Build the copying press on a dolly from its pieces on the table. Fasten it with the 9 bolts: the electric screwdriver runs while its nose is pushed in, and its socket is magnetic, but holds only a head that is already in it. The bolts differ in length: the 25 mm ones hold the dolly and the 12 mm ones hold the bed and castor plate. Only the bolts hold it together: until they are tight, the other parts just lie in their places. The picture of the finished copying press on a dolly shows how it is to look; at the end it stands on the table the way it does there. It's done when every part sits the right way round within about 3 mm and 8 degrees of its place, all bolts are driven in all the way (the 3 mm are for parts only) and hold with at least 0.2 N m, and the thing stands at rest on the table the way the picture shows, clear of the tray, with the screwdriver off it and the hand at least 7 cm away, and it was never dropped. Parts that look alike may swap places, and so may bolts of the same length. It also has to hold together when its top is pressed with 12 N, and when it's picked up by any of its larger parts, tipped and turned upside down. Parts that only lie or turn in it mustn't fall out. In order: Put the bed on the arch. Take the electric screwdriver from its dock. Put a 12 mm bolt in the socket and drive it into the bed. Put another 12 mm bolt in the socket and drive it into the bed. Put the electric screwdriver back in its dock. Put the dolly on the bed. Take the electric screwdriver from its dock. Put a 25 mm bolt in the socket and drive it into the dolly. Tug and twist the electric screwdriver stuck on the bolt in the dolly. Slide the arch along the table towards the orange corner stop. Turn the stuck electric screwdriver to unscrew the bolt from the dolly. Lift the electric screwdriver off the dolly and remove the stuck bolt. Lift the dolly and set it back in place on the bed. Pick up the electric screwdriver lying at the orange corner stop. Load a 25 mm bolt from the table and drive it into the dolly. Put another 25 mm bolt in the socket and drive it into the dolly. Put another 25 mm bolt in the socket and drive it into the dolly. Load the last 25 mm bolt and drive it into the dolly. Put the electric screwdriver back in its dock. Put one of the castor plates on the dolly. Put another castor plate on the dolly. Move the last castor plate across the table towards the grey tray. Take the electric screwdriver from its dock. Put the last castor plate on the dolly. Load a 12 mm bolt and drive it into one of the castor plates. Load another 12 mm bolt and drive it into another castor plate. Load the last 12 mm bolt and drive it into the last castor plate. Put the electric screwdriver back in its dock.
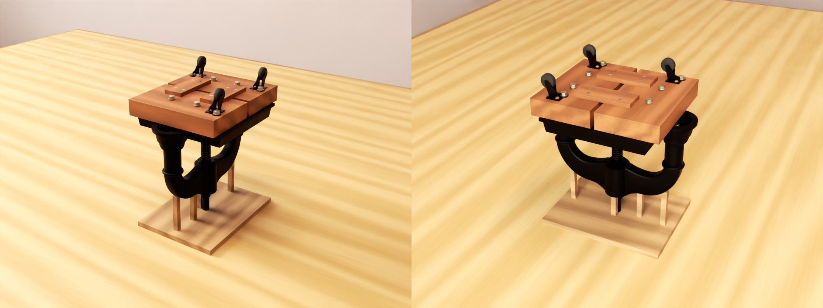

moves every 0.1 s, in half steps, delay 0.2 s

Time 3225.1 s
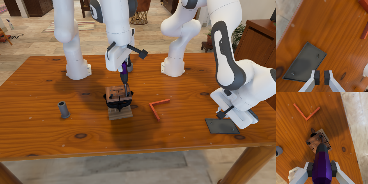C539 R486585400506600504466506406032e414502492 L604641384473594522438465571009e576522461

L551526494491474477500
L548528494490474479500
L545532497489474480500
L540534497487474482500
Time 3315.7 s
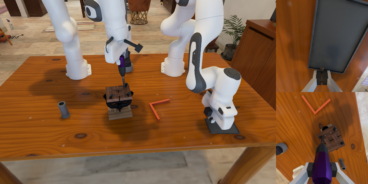C539 R482587420507600504467506406032e390499490 L598656390500600500520500402002e570521462

R499484499 L484474504507476513500
R501490501 L482472504510472515500
L477474503511470517500
L475476503511468517500
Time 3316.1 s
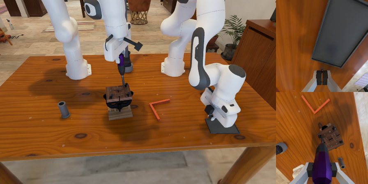C539 R481585419506600503466505406032e389499490 L595650390491600504536507407002e571517466

L470478504513468515500
L470478504514470514500
L470478504514470514500
L470480504514470514500
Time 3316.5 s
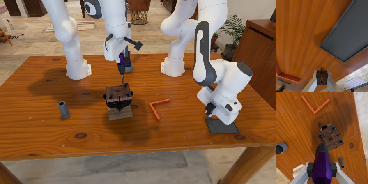C539 R482584419506600503466505406032e389499490 L589645391478597509556520420002e572515468

L470480504517470514500
L469482503517472514500
L469482503518472513500
L467484504520472514500
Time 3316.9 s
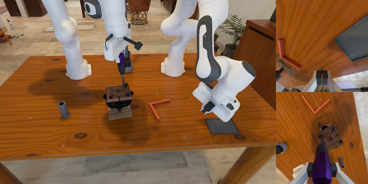C539 R482584419506600503466505406032e389499490 L583642392467594513568533435002e572515469

L466482503520472514500
L467484504521472513500
L466486506523474511500
L469486506523474511500e493504496
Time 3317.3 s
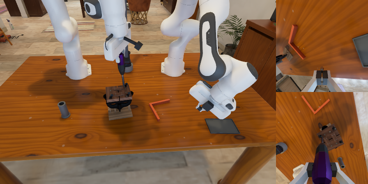C539 R482584419506600503466505406032e389499490 L575637393454587518577550460002e572514470

L469484506523474511500
L469484506526476511500
L469486506526476511500
L466488506527476510500
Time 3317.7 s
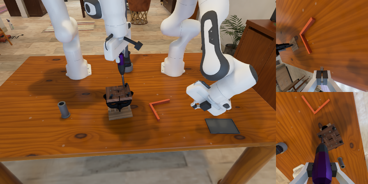C539 R482584419506600503466505406032e389499490 L569635394444580522578559482002e571515469

L466488506527478510500
L465488507527480510500
L466486506527478510500
L465486504530478510500
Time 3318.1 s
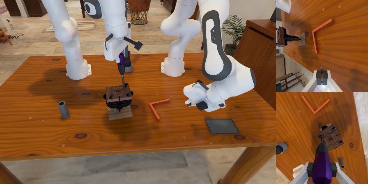C539 R482584419506600503466505406032e389499490 L562632395434571526575566509002e571515468

L466488506530480510500
L466490506530482510500
L467488504531484508500
L466488506531484508500
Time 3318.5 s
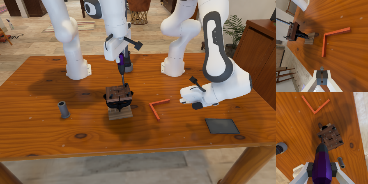C539 R482584419506600503466505406032e389499490 L555629397426560529567565536002e571516467

L466486506531484508500
L468486507534484508500
L469488506534486508500
L469488506533488507500
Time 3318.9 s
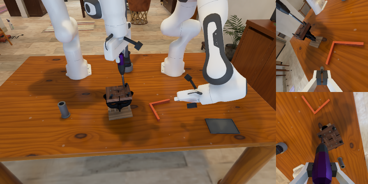C539 R482584419506600503466505406032e389499490 L546626398418547532556556561002e571518465

L469488506533488507500
L469488506534488508500
L468490507534490508500
L468490507535492507500
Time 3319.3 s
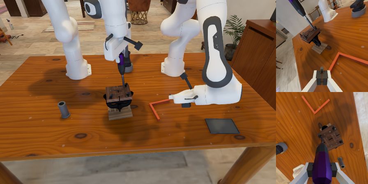C539 R482584419506600503466505406032e389499490 L539623399412534534546540579002e571520463

L468488507535492507500
L466488509535494507500
L466486509533496507500
L466488509528496505500
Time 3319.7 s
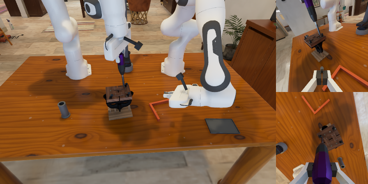C539 R482584419506600503466505406032e389499490 L533621401409522535540522589002e570522462

L466488512521496504500
L469490511514498503500
L475492511509498503500
L482494507
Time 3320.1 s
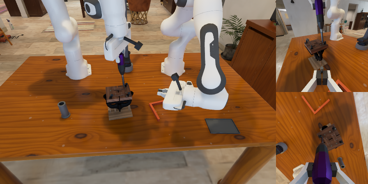C539 R482584419506600503466505406032e389499490 L526619403407511536537504593002e569522461

L487496504
hold
hold
hold
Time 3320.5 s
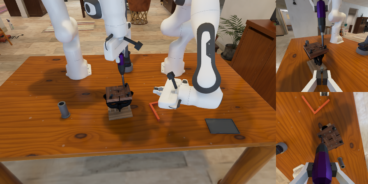C539 R482584419506600503466505406032e389499490 L521617405407509536536501593002e568521462

L500500500
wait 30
R500492500
R501484499
R507470496
R516458493
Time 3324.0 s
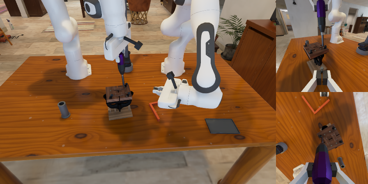C539 R482584419506600503466505406032e389499490 L521617405407509536536501593002e568521462

R532446487499500501500
R547438481
R565440474499500504500
R579446468499500504500
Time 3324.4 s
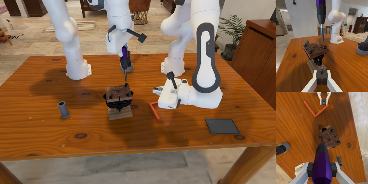C539 R487574417506600503466505406032e391499490 L521617405407509536536501593002e568521462

R592460470496500504500e634524523
R593472466
R590492468497500503500
R580508473497500503500e596550488
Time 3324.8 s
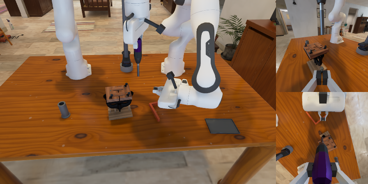C539 R506563410503600502466503406032e421504495 L521617405407509536536501593002e568521462

R562522480
R541524481497500500500
R523518489
R507512493
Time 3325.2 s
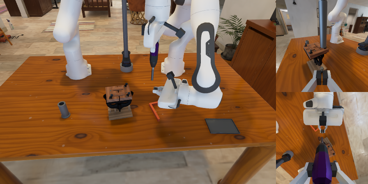C539 R520567405501600501466501406032e438513492 L521617405407509536536501593002e568521462

R501506496
hold
hold
hold
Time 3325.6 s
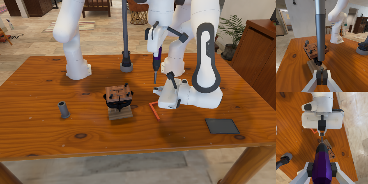C539 R522569404501600500466501406032e439514492 L521617405407509536536501593002e568521462

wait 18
L500500500501500499509
hold
hold
hold
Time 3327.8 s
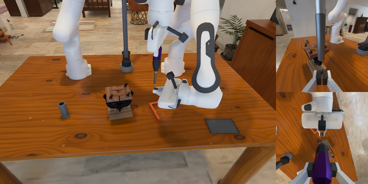C539 R522569404501600500466501406032e439514492 L521617405407509536536500593002e568521462

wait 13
R499500501
R499504501
R500512500
R501518501
R501518501
R500514500
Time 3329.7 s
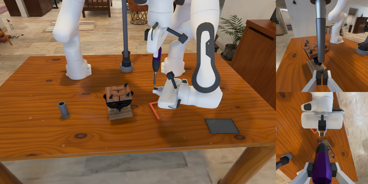C539 R521570404501600500466501406032e439514492 L521617405407509536536500593002e568521462

R500512500 L500498500
R499510501
R500508503
R500510500 L500498500499500501509
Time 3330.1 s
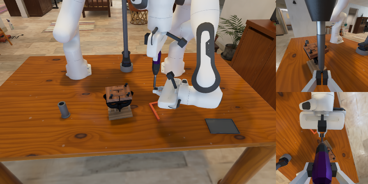C539 R522575404501600500466501406032e440515493 L521617405407509536536500593002e568521462

R500512500
R500510500 L499498499501500501500
R499510501
hold
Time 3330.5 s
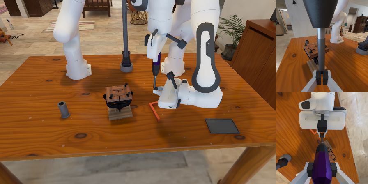C539 R522576404501600500466501406032e440515493 L521617405407509536536501593003e568521462

R500508500
R500506500
R500500500
R500494500
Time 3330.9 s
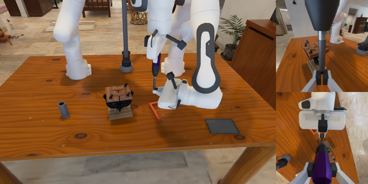C539 R521576405501600500467500406032e440515493 L521617405407509536536500593003e568522462

hold
hold
R500500500
hold
